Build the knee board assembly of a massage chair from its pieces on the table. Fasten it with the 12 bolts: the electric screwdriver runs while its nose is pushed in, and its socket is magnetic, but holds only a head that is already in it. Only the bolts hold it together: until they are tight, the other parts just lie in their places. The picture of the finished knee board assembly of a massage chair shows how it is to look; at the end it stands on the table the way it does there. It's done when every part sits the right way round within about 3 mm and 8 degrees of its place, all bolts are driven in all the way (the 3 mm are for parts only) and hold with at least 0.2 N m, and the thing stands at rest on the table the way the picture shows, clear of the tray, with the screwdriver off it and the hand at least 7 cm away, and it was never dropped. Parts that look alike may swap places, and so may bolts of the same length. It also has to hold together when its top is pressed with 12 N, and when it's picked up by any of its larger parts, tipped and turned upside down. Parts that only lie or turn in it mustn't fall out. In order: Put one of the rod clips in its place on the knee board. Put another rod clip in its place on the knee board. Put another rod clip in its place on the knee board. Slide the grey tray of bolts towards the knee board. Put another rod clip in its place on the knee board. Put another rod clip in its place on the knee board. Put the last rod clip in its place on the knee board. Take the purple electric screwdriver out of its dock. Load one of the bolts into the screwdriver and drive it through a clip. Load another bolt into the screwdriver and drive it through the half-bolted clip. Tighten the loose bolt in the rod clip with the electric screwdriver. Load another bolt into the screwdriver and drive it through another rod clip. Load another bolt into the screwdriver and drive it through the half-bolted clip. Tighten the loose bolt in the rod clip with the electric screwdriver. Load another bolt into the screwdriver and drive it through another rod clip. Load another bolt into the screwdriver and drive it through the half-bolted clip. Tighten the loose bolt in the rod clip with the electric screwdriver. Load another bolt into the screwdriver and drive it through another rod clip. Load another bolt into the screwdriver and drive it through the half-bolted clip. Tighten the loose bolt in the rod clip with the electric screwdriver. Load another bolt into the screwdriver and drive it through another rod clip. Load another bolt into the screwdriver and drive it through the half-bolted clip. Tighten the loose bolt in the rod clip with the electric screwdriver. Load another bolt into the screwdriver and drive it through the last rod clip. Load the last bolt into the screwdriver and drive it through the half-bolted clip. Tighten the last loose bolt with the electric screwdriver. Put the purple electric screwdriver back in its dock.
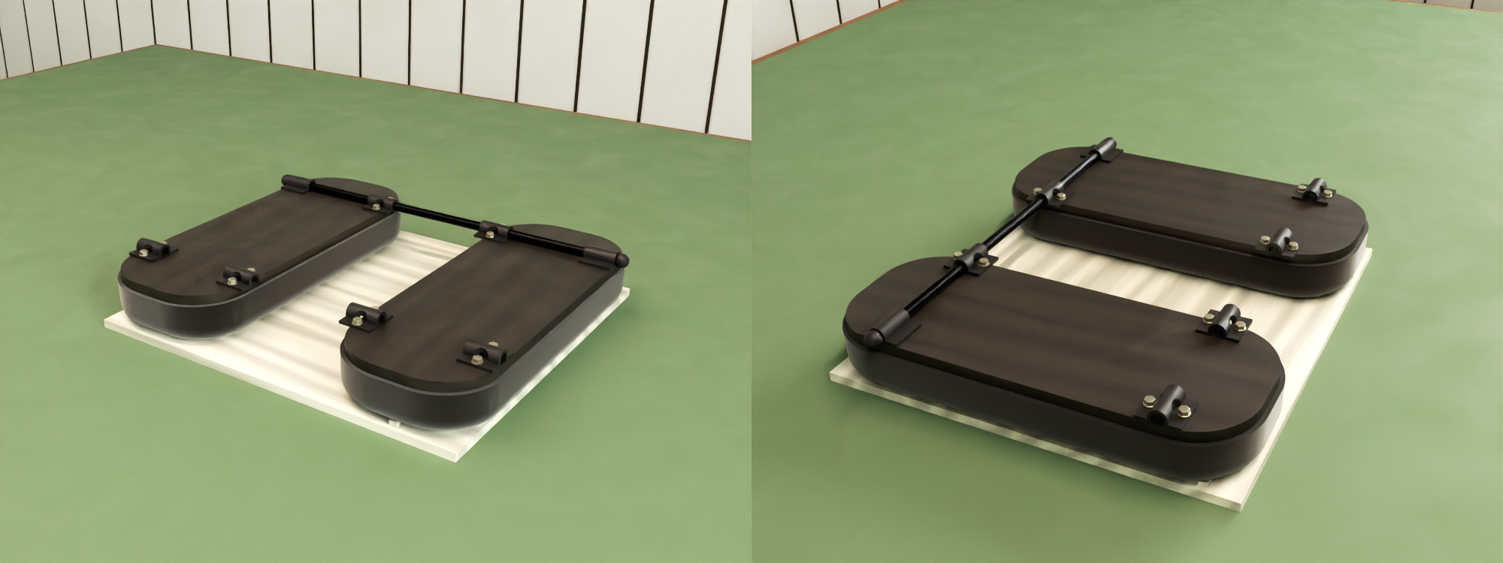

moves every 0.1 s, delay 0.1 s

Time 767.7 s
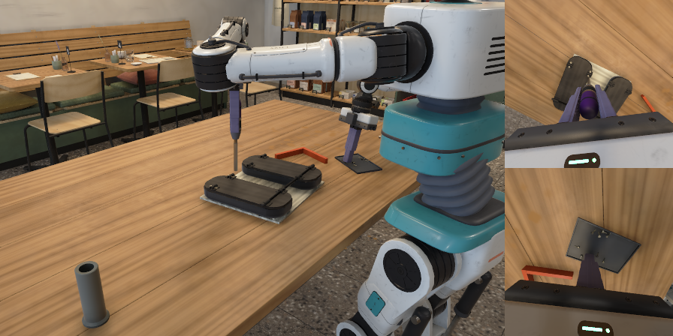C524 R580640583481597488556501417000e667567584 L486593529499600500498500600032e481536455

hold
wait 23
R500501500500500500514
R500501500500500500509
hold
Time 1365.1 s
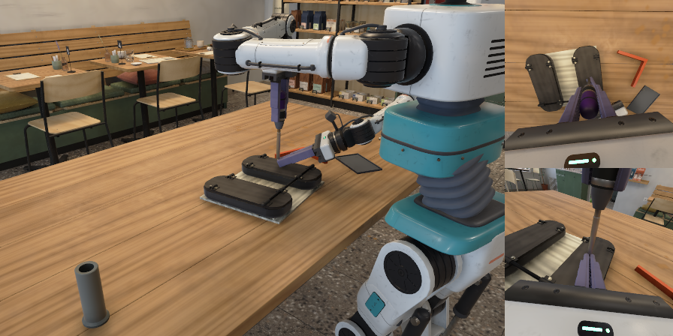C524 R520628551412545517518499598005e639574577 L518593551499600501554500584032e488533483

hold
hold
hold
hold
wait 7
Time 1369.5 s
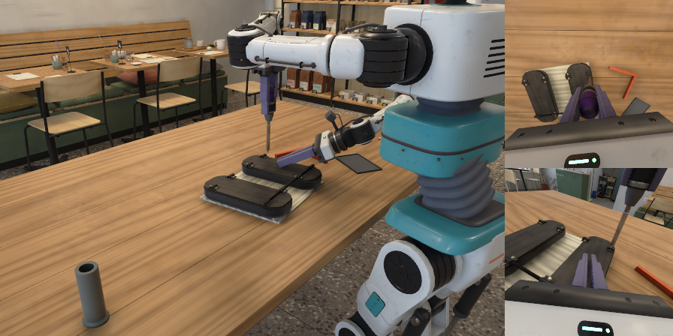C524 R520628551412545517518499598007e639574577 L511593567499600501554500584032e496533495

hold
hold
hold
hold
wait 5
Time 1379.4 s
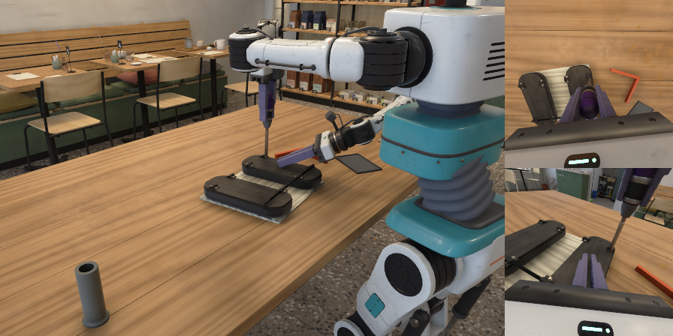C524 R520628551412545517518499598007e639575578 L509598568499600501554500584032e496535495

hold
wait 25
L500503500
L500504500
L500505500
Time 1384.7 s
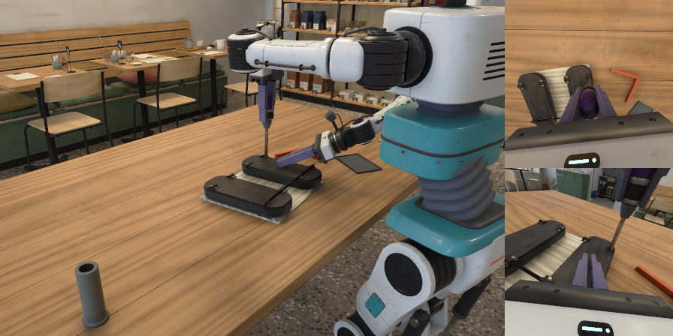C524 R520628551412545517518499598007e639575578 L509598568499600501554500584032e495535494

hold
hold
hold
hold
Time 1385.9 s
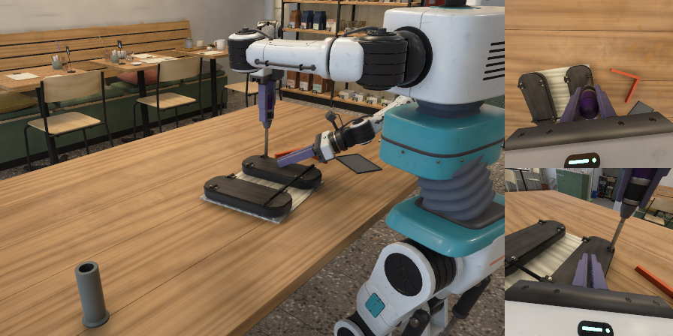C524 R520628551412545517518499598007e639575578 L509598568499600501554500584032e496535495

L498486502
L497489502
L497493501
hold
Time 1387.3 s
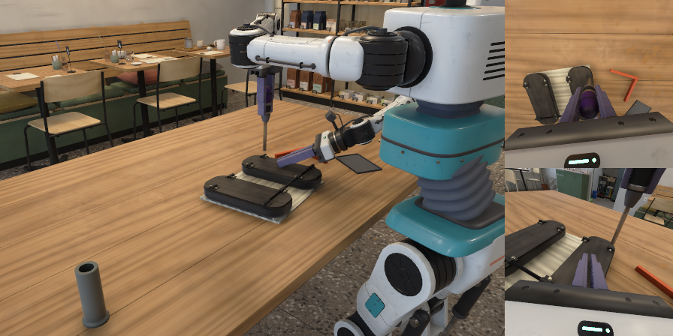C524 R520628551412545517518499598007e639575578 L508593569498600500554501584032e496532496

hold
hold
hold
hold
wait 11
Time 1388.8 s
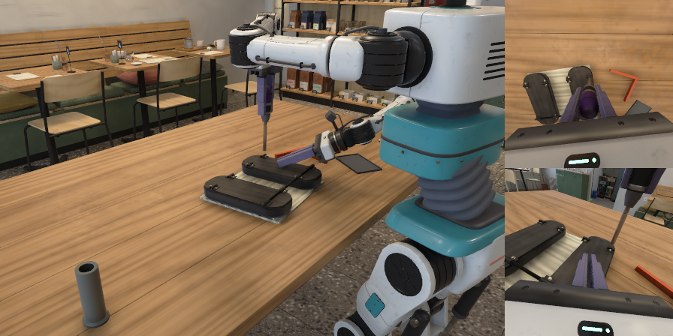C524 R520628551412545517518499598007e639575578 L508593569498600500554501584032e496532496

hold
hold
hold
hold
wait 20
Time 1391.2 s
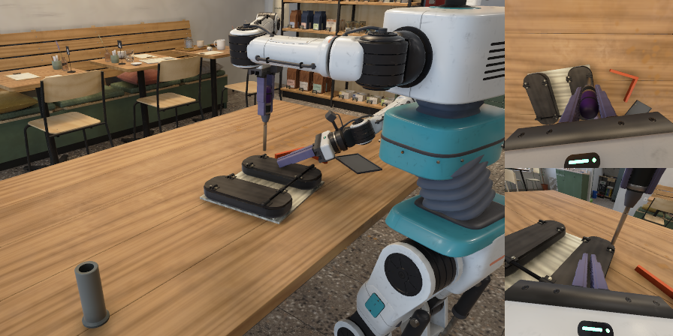C524 R520628551412545517518499598007e639575578 L508593569498600500554501584032e496532496

hold
hold
hold
hold
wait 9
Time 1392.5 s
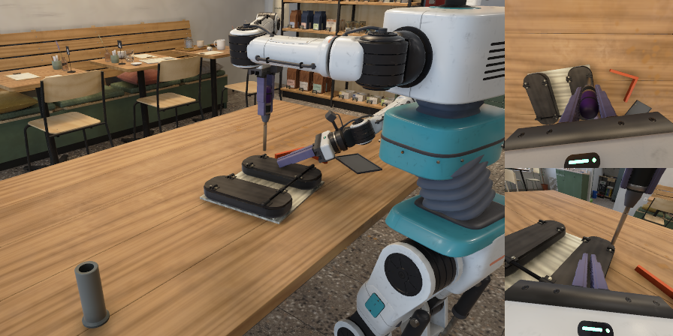C524 R520628551412545517518499598007e639575578 L508593569498600500554501584032e496532496

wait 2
R501505501499501499493
R501499501
R502490502
R506478506500500497500
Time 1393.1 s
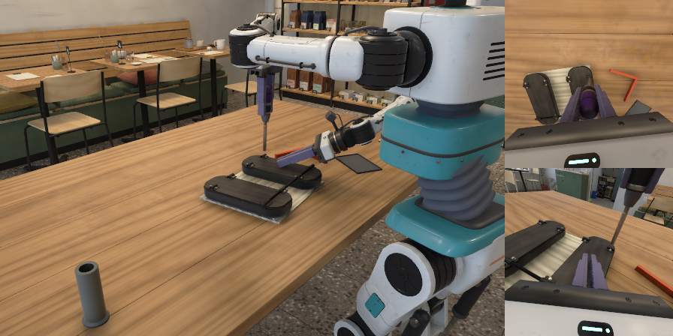C524 R520628551412545517519500598004e639574579 L508593569498600500554501584032e496532496

R513470510499500494500 L500499500
R524474517498500488500 L500499500501500500500
R533481523496500482500
R539488528495500479500
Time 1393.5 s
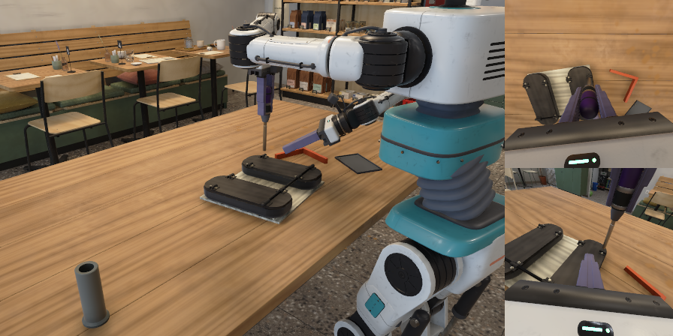C524 R528617557419556516519500598000e643555588 L508593569498600501554500584032e496533495

R541493529495500477500
R538497527495507479500
R532499523495517482500
R526502517495525486500
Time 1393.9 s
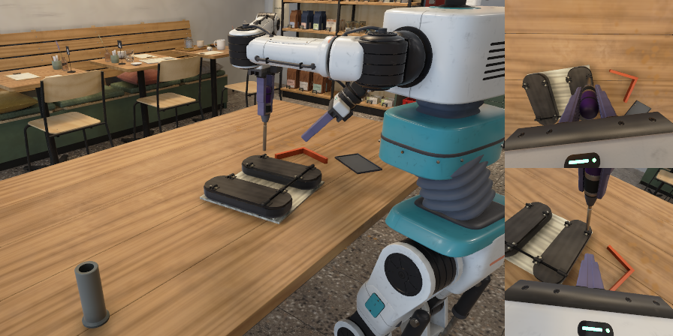C524 R542613568437577514523500597000e646537592 L508593569498600501554500584032e496533495

R519502512496530490500
R515502510496532493500
R513502510495533494500
R513502510495533495500
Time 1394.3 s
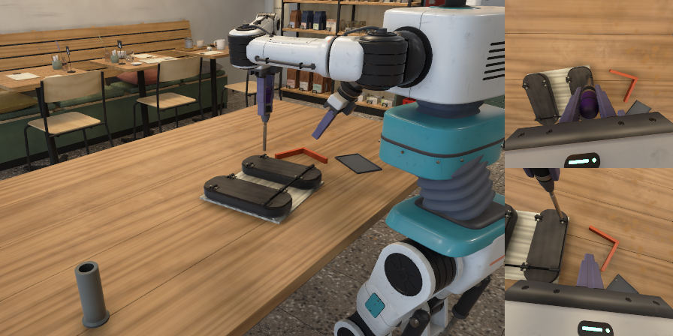C524 R552614574463587531565501576000e638535590 L508593569498600501554500584032e496533495

R513503509495533495500
R513504509494533496500
R513504509494532497500
R513505509493532498500e491505496
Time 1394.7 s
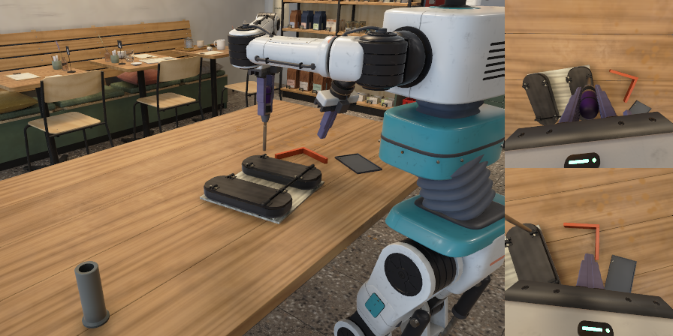C524 R557615577483592536591501541000e632538589 L508593569498600501554500584032e496533495

R513506508493533498500
R512506508493532500500
R513507508493532501500
R513507509493532501500
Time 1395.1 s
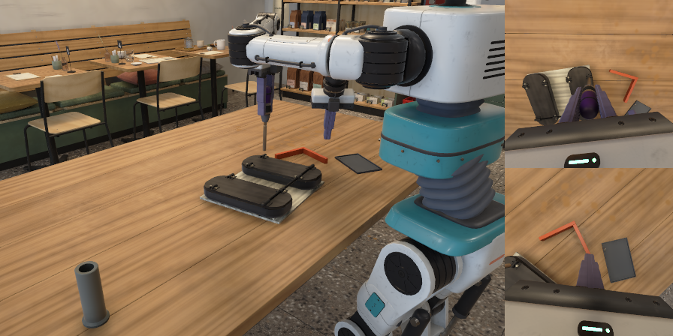C524 R562618581503596528599501487000e630542587 L508593569498600501554500584032e496532495

R511508507494532502500
R510509507494532503500
R510510507494532504500e513508503
R510510508495532505500
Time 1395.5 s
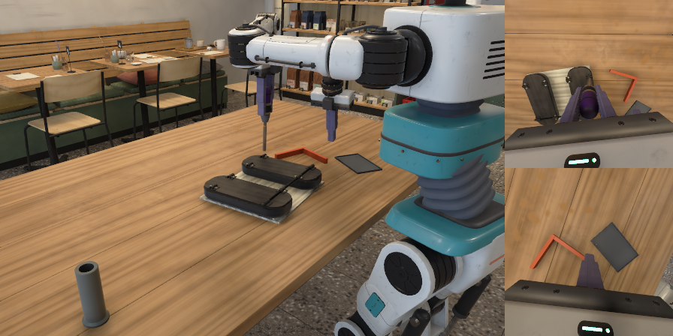C524 R567621585510598514581500441000e634546588 L508593569499600501554500584032e496532495

R509511507496532506500
R507513506496532506500
R506513505497532506500
R505513504498531505500
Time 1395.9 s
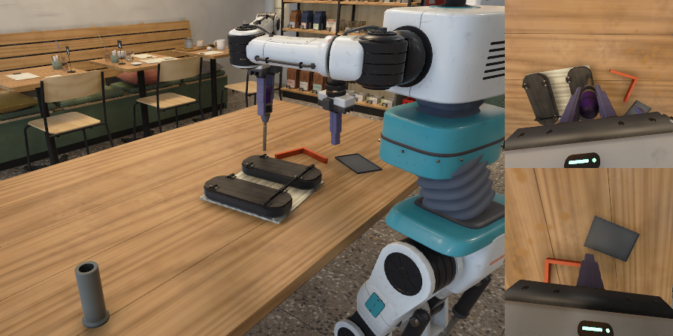C524 R570627588506600503543500410000e642551589 L508593569499600501554500584032e496532495

R505513503499529505500e514508501
R504514503499525504500
R503514502500520503500
R502514501500513502500
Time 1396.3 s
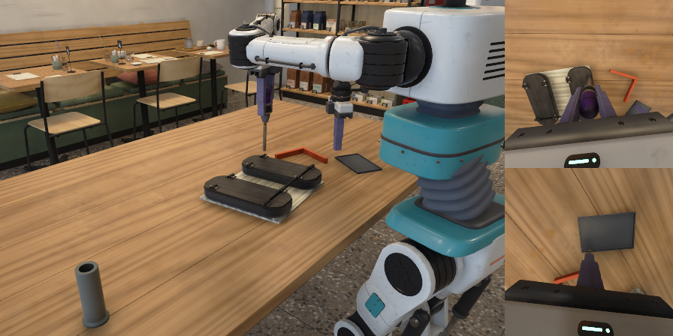C524 R572632590500600500504500400000e647555589 L508593569499600501554500584032e496533495

R500513500500507501500
R500509500
hold
hold
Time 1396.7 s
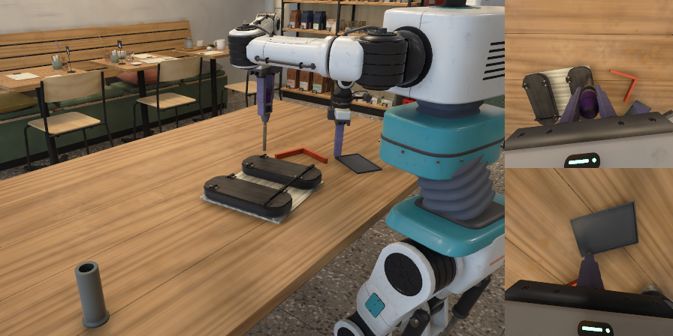C524 R572637590499600500494500400000e647557588 L508593569498600501554500584032e496532495

hold
R500500500
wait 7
R500501500
R500503500
R500504500
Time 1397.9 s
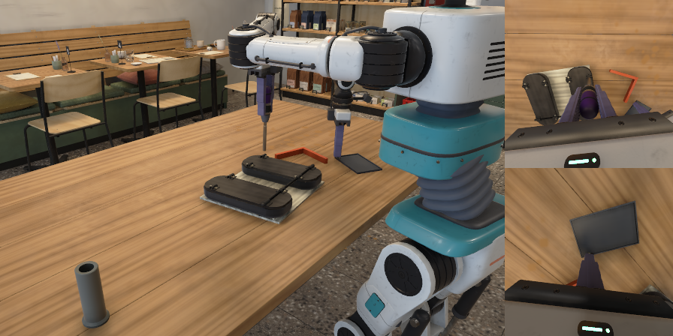C524 R572638590499600500494500400000e647557588 L508593569498600501554500584032e496533495

R501504499
R502502499
R504501499
R506500499
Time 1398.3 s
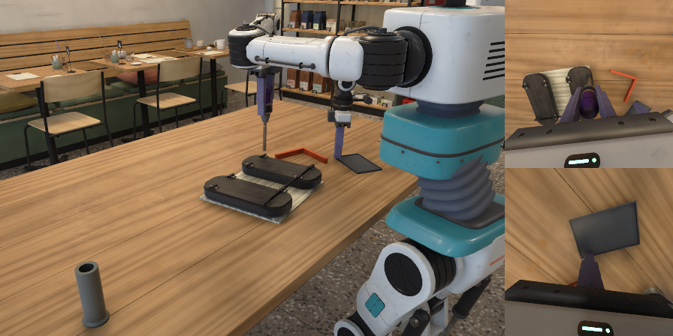C524 R573639589499600500494500400000e648558588 L508593569499600501554500584032e496533495

R507500500
R507500500
R507500499
R508500500
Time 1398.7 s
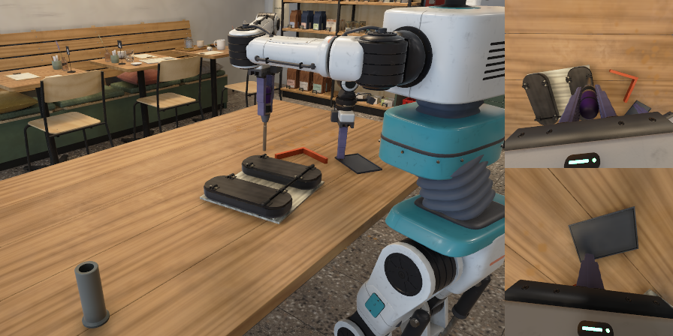C524 R576639589499600500494500400000e651558589 L508593569499600501554500584032e496533495

R509501500
R508501499
R508501499
R508501500
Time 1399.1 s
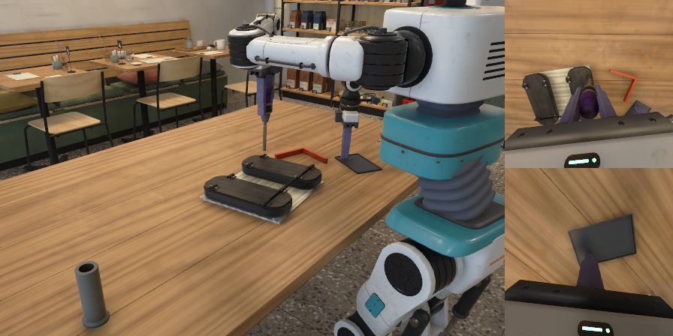C524 R580639589499600500494500400000e654558589 L508593569499600501554500584032e496533495

R508501500
R506499499500500500500
R503497500
R499495500
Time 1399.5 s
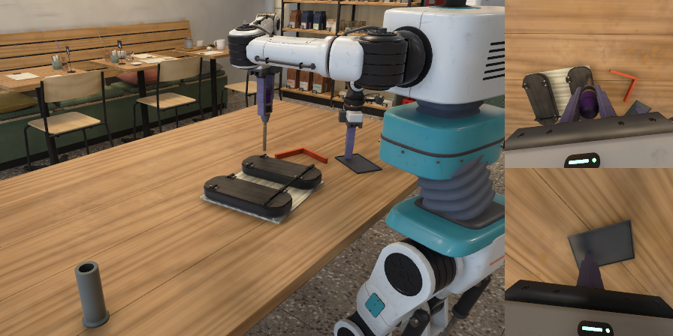C524 R582638589499600500494500400000e657558589 L508593569498600501554500584032e496533495

R496494500
R491495501
R487496502
R486497502
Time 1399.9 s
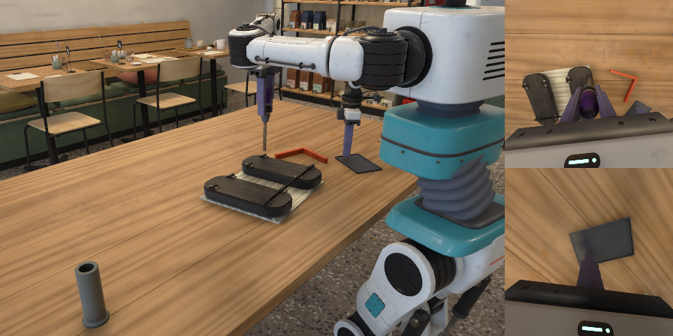C524 R579636589499600500494500400000e654557589 L508593569498600501554500584032e496533495

R487497501
R492498501
R497499500
hold
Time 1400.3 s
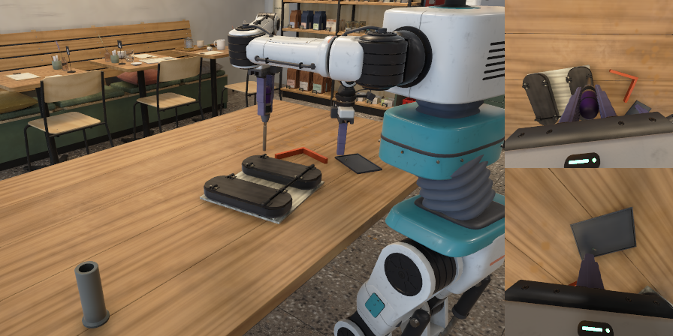C524 R575635590499600500494500400000e650557589 L508593569498600501554500584032e496532495

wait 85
R500499500500500500515
R500496500500498501500
R500493499500494502500e504493503
R500492499500490503500
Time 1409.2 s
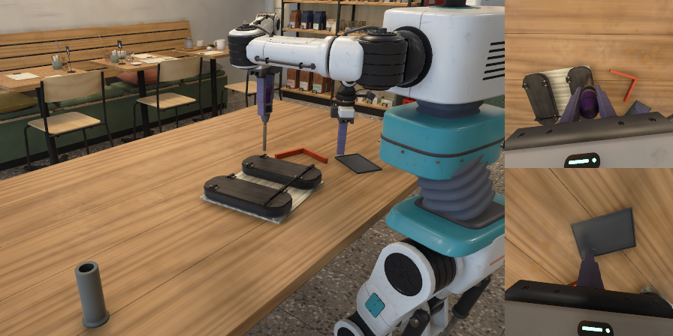C524 R575635590498600500495500400000e650557589 L508593569499600501554500584032e496533495

R500492498500487504500
R500492497500485504500
R501492497499484504500
R501492497499484505500
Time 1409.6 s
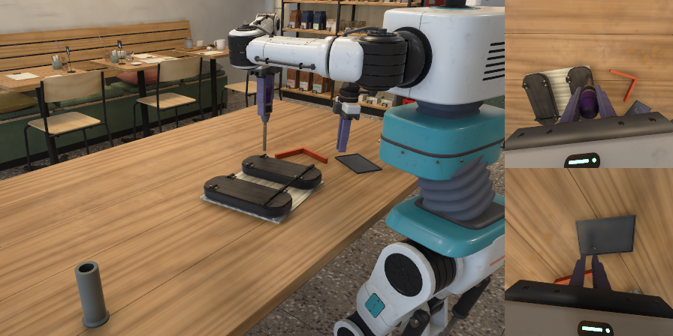C524 R575631588492600499517501401015e655554590 L508593569499600501554500584032e496533495

R501492498499483505500
R502492497498483504500
R501492497498484504500
R501493496498484504500
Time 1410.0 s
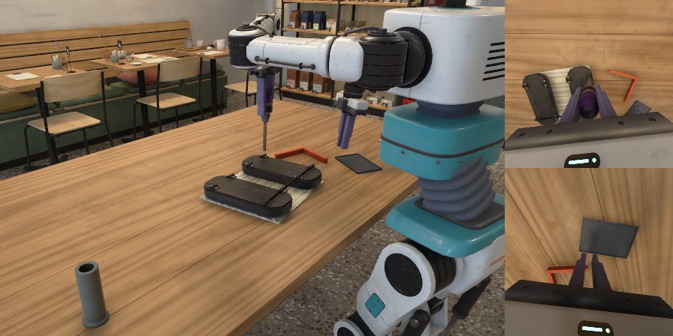C524 R576627587486599494541500409015e660553591 L508593569499600501554500584032e496533495

R503495495497483504500
R503499495497483504500
R503502496497484504500
R503505496497484504500
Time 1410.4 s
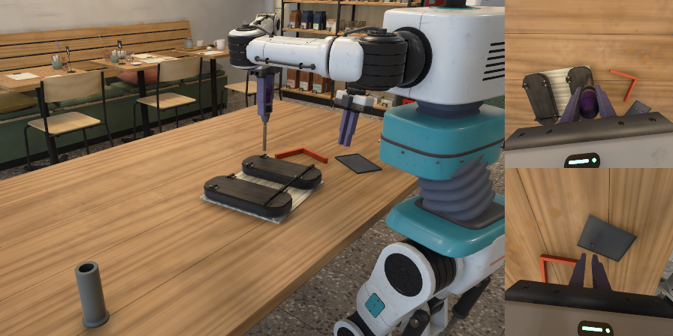C524 R577626585483598487563500422015e663553590 L508593569499600501554500584032e496533495

R503507496497484504500
R502507497497484503500
R502506498496483503500e496501500
R502506498496483502500
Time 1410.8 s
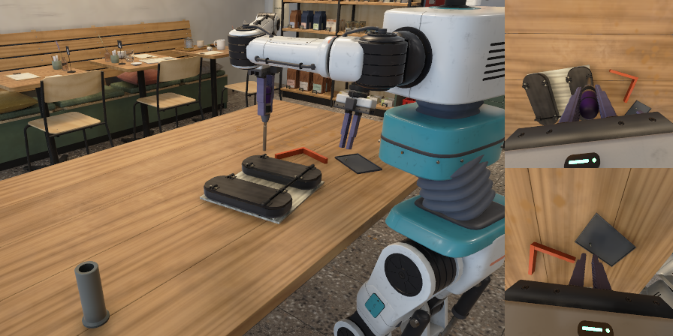C524 R578628584482596478580501440015e664555590 L508593569498600501554500584032e496533495

R502506499496484502500
R502506499496485502500
R501506499497486502500
R501506499497488501500
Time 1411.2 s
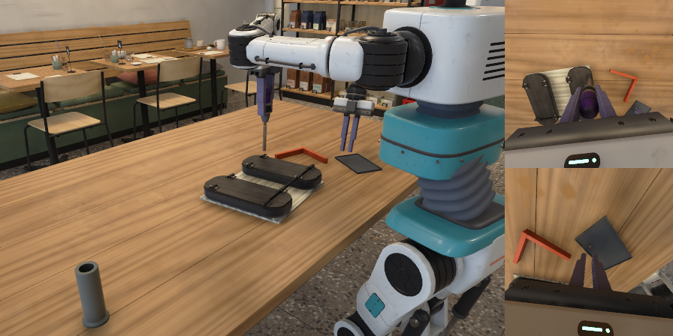C524 R579631583486594468592500460015e660556590 L508593569498600501554500584032e496533495

R501505499498491501500
R501507499499494501500
R501508500499497500500
R500506500
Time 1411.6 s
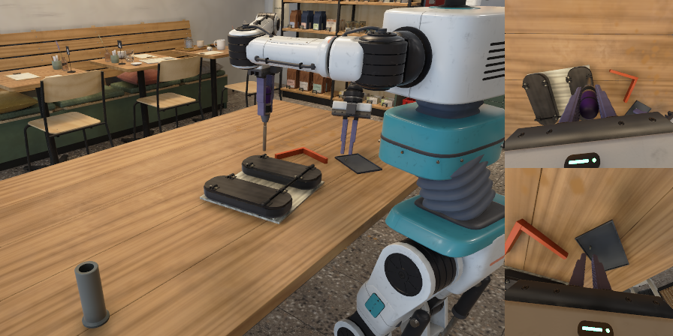C524 R579634583489592463596501472015e658558589 L508593569498600501554500584032e496533495

R500502500500500500500
hold
hold
R500500500
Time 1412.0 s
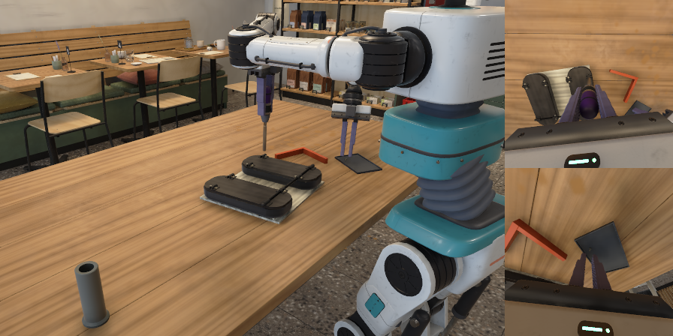C524 R579635583489592463596500472015e658558589 L508593569498600501554500584032e496533495

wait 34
R501503502500500500495
R502507505
R502510505
R500510502500500500505
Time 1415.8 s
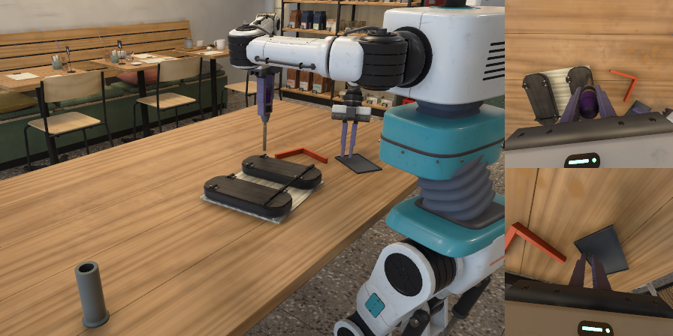C524 R580638585489592463596500472015e657559588 L508593569498600501554500584032e496533495

R499507500
hold
hold
R500501500501500500490
hold
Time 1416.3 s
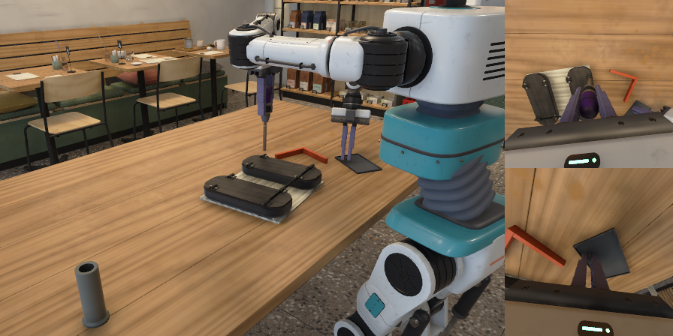C524 R580639585489592463596500473010e657560588 L508593569498600501554500584032e496533495

hold
hold
hold
hold
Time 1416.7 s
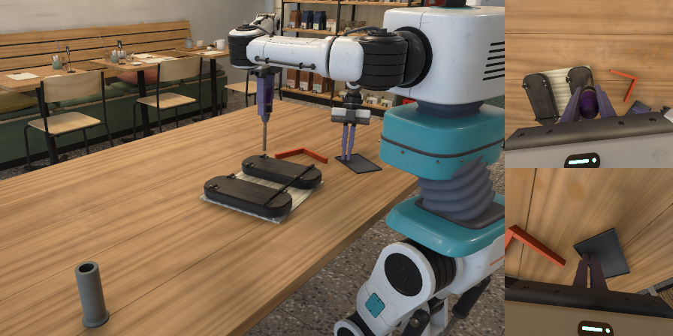C524 R580639585489593464596500473006e657560588 L508593569498600501554500584032e496533495

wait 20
R502500501
R505499503
R507499504
R506500503
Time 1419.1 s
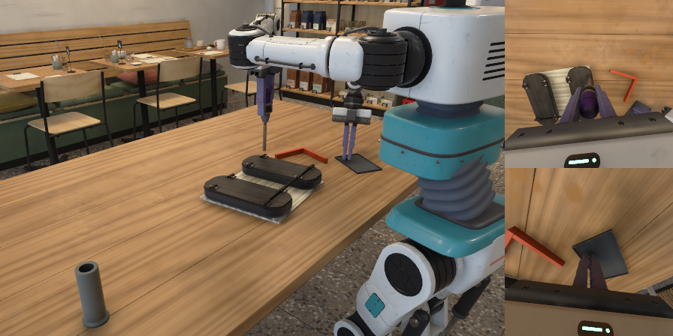C524 R581639586489593464596501473006e658560588 L508593569499600501554500584032e496533495

R504501502500500500514
R502500501500500500504
hold
hold
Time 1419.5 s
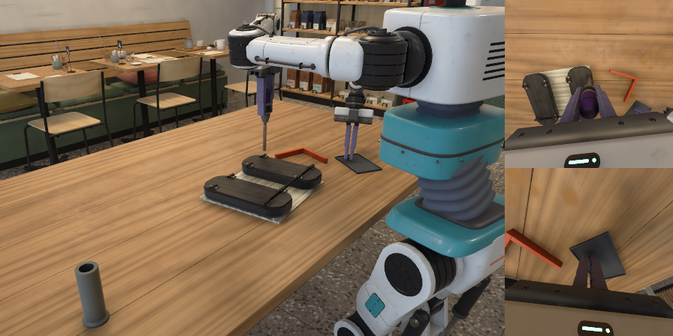C524 R583639586489592464596501473006e659560588 L508593569498600501554500584032e496533495

hold
hold
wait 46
R500500500500500500503
R500497500
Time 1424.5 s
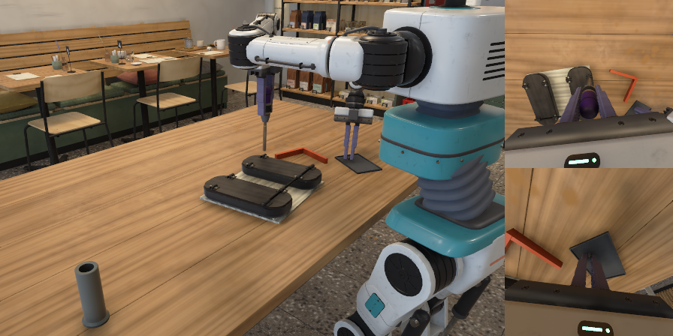C524 R583639586489592464596501473010e659560588 L508593569498600501554500584032e496533495

R500492500501500500500
R500490499504500499500
R499492497508499498495
R499495497509499498500e500490503
